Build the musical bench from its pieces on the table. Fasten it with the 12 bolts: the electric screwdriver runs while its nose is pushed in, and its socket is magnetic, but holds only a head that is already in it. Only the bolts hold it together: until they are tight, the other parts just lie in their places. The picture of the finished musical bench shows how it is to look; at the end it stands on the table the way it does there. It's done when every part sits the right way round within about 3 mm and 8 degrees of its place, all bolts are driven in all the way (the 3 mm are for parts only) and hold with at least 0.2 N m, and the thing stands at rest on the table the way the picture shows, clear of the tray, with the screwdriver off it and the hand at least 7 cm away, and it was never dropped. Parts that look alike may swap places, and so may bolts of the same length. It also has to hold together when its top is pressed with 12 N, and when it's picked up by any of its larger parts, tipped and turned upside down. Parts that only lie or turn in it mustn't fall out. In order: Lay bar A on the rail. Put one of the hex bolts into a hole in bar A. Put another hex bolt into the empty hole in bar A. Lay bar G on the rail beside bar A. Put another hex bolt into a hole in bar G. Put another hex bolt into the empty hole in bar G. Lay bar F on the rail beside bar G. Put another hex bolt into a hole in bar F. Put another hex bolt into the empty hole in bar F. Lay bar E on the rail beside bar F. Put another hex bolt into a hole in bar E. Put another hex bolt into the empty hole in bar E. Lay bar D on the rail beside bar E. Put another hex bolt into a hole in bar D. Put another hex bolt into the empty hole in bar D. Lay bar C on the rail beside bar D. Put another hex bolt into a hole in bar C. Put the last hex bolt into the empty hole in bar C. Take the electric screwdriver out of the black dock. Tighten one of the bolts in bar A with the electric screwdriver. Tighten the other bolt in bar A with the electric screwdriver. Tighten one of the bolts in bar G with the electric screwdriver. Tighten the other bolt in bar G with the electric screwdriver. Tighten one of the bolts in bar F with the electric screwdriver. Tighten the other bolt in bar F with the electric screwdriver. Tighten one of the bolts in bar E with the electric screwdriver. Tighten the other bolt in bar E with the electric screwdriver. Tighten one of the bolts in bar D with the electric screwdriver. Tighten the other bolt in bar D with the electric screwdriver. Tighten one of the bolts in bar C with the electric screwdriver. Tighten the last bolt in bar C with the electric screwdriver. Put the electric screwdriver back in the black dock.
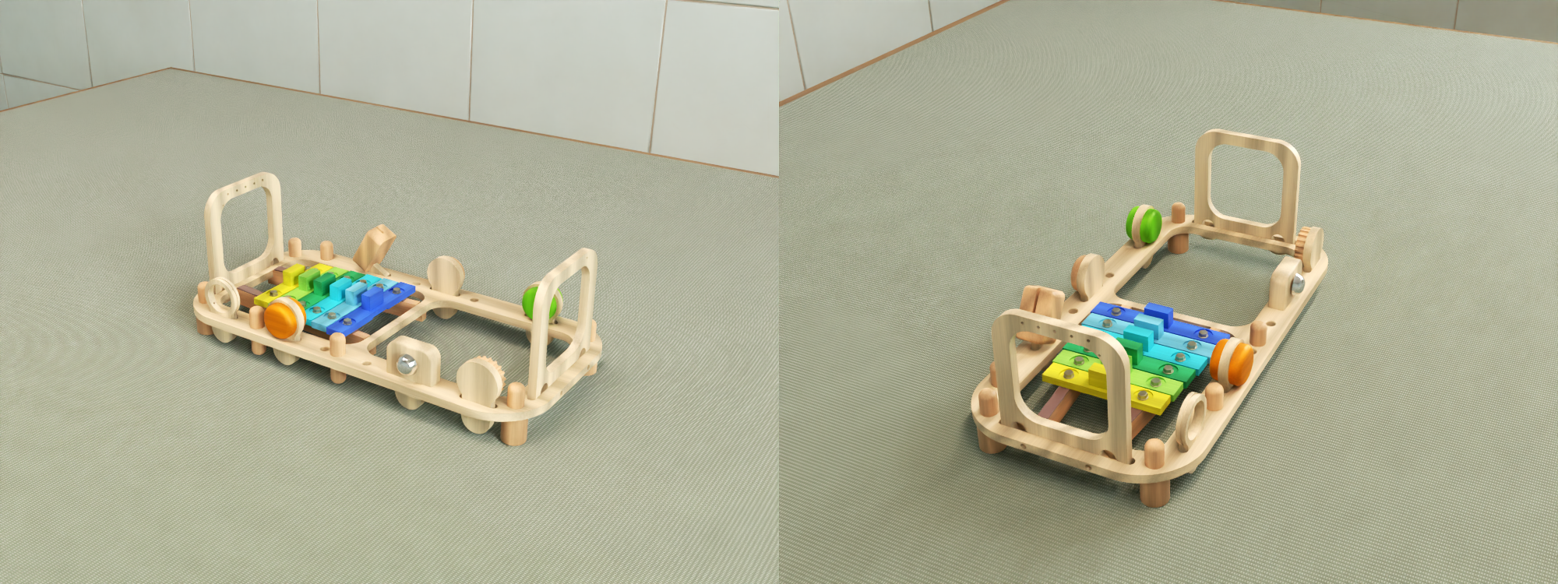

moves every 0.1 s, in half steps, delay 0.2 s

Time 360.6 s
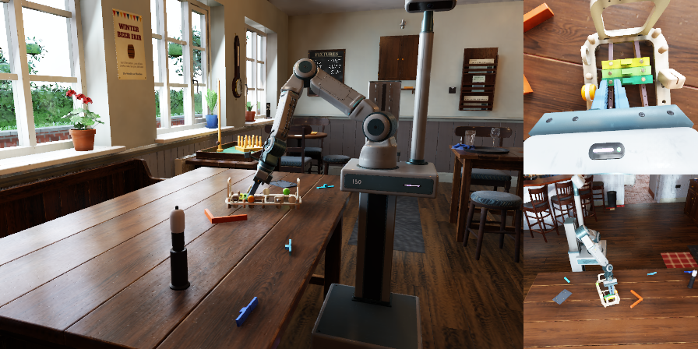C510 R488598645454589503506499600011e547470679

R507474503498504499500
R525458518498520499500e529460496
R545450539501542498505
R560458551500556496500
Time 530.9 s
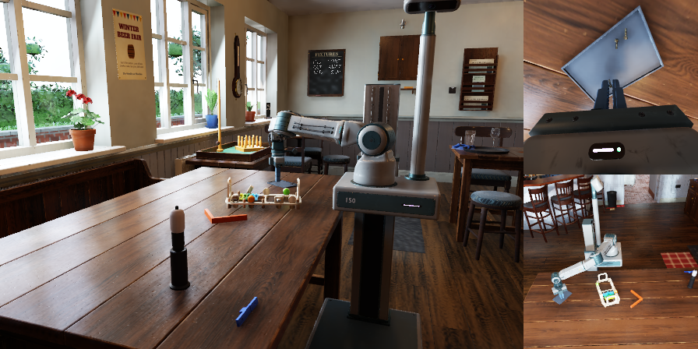C510 R522603747501600499519499402006e527523662

R502506501500462500500
R502502501502474501500
R500502500502484501500
R499504497
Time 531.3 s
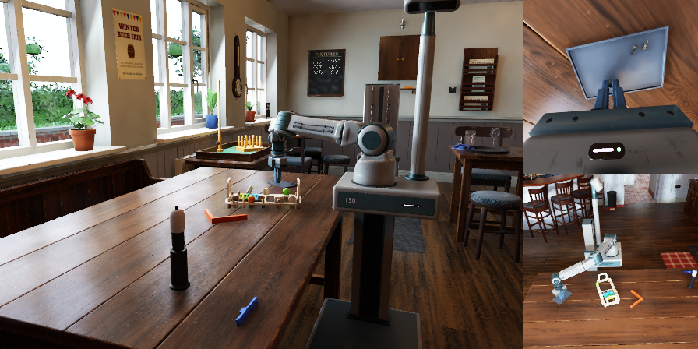C510 R522604747501600500553499415006e528523662

R501508498
R502508501
R500506500
hold
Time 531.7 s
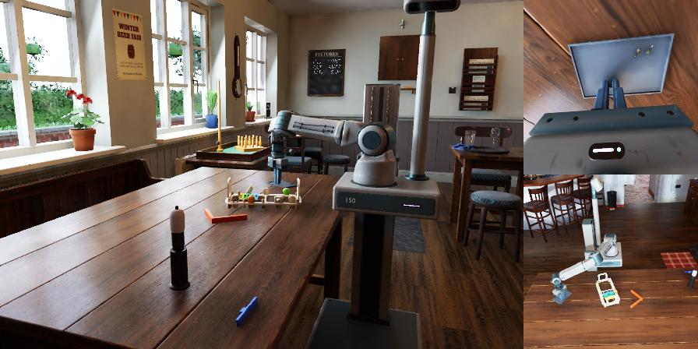C510 R522606747501600501559500419006e528523662

hold
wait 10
R500500500498498499506
hold
R502500501500500500500
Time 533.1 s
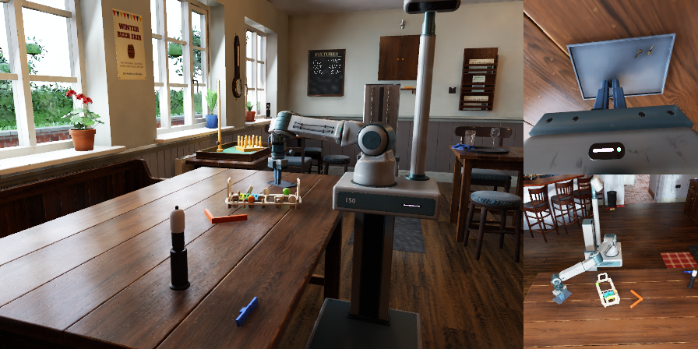C510 R522606747501600501559500419006e528523662

hold
R500496500
R500484500500496500500
R501478498499484502500
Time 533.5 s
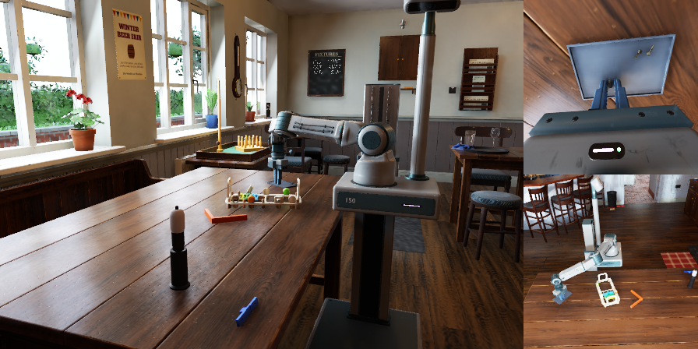C510 R522606747501600500559499420012e528523662

R503484497497464503500
R504492495497448503500
R503494497496440505500
R503494497494438504500
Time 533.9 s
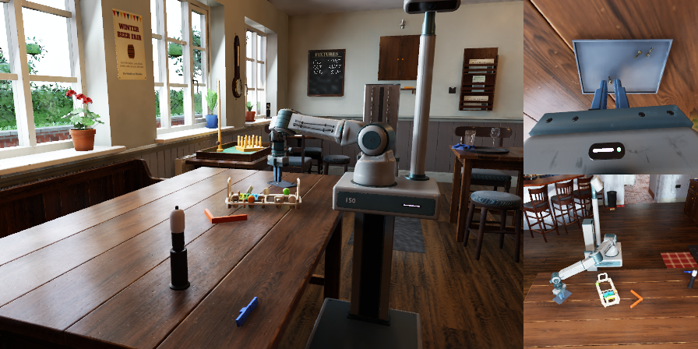C510 R523603746500600499573499432012e529520663

R505496498493438502500
R505498498493438502504
R507498498493438502500
R507498498493438502500
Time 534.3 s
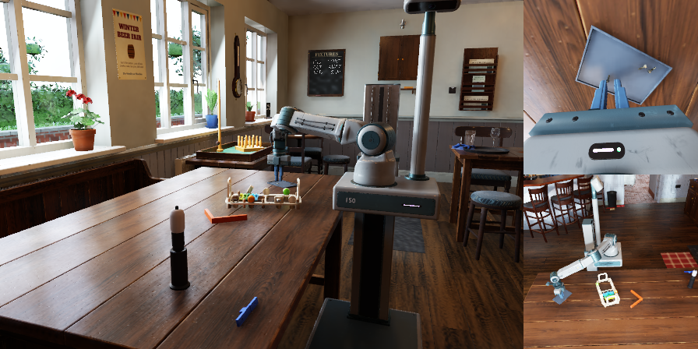C510 R523602746499600495594499466012e531519665

R506496500494438500497
R504496500494436500500
R506496500494436500500
R507496503494438498500
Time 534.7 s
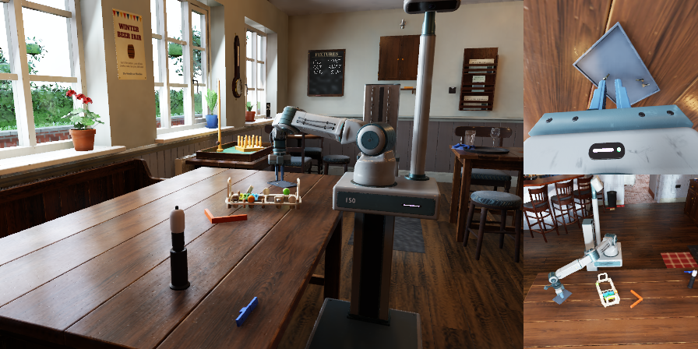C510 R525601746502600490599499511013e533519668

R505496504495438496500
R503496503495438496500
R501496503495438496500
R503496503495438496500
